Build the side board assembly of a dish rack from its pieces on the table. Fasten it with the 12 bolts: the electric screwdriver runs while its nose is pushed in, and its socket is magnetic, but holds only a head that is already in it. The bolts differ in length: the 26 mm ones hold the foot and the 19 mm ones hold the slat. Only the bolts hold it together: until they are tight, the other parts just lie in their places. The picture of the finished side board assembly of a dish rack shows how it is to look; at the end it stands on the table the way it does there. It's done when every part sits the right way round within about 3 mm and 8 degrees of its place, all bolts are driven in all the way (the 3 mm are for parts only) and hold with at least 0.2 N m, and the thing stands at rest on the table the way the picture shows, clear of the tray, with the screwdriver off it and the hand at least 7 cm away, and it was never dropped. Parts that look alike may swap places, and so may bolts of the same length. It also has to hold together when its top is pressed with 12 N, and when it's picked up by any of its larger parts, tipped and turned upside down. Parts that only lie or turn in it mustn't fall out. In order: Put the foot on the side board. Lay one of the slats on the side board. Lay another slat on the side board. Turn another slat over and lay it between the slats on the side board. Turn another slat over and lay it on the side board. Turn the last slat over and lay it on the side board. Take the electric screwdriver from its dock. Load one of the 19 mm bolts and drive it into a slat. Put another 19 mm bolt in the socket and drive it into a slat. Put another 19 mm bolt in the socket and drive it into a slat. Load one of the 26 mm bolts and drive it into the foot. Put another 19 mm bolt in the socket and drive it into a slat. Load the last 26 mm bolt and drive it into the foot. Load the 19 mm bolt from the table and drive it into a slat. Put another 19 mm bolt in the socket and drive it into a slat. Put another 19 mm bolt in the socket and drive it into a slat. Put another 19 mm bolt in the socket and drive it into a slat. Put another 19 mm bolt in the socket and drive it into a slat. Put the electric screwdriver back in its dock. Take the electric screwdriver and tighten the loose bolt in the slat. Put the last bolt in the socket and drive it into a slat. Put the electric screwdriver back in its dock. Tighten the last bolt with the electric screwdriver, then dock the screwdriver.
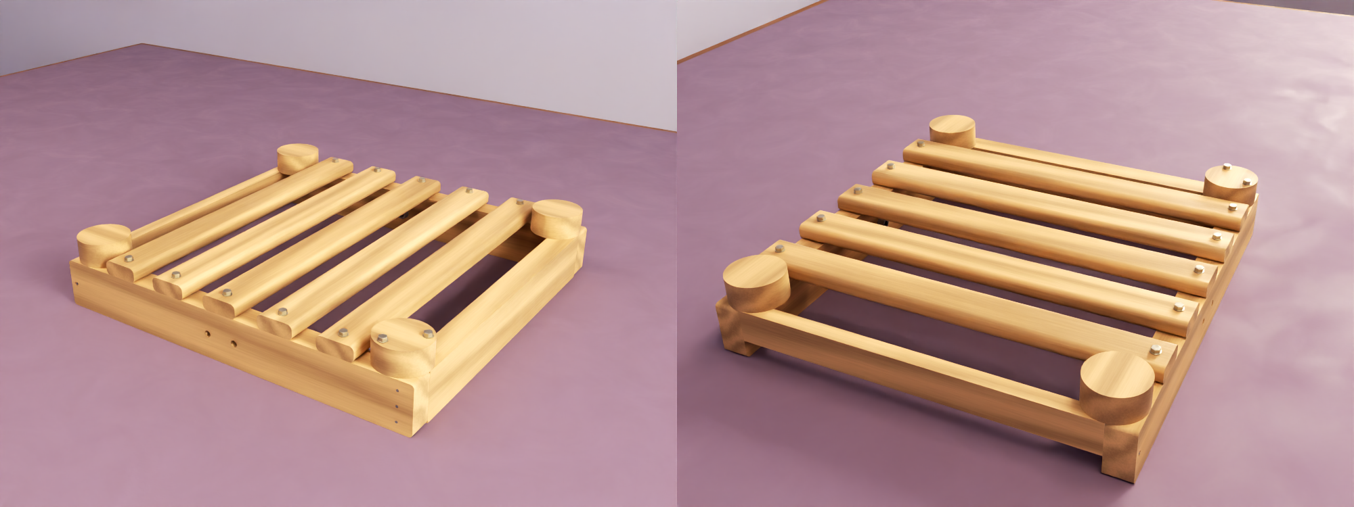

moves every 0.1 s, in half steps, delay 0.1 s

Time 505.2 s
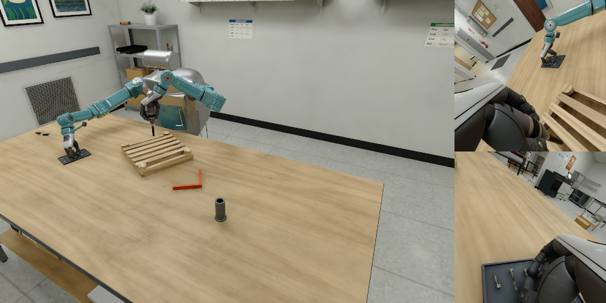C530 R289693582524597498502498400000t518536606i519558608m506544574e291658675 L401635580500600500593500537025t515476623i523437624m506435625e483624603

Rt500498502
hold
hold
hold
hold
hold
hold
hold
hold
Rt500497502
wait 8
Li498515494
hold
hold
hold
Rt499497502
hold
hold
hold
hold
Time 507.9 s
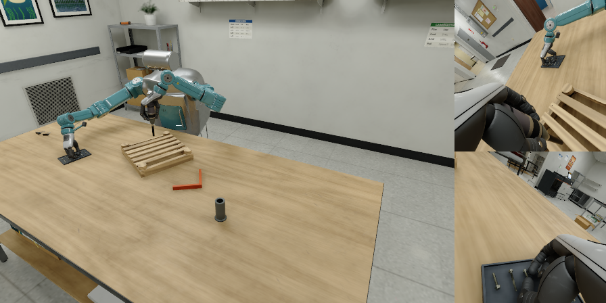C530 R289693581524597498502498400001t518535606i519558608m506544574e291658675 L401635580500600500593500537025t515476623i524438624m506435625e483624603

hold
hold
hold
Rt500497502
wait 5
R501506503
R501504503t500501501i500497500
Rt500504500i500495500
hold
R500504500i501495500
hold
Rt500503501
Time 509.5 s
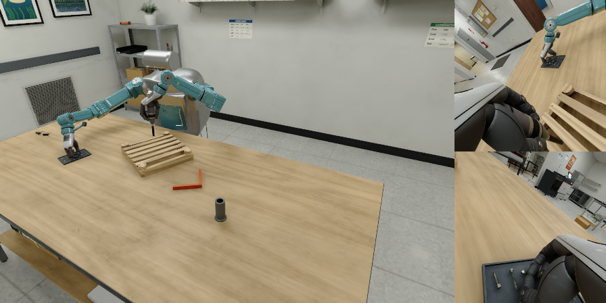C530 R289693582524597498502498400000t518539606i519553608m506544574e291658675 L401635580500600500593500537025t515476623i524438624m506435625e483624603

Rt500498500i500499500
Rt500501499i500498499m500500499
Rt500502498i500496497m500500497
Ri500497498
Rt500504498i501496498m500500497
